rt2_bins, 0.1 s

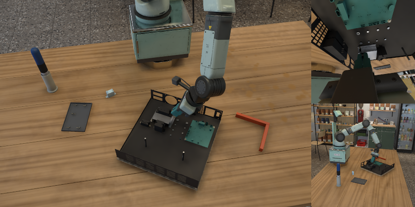R 421 -5 75, -30 -40 -87, 84 -53 -4, 6. Camera 1050 -164 892, -64 8 -76, 15 99 -2

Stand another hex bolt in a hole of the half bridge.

0 128 127 127 128 128 128 245
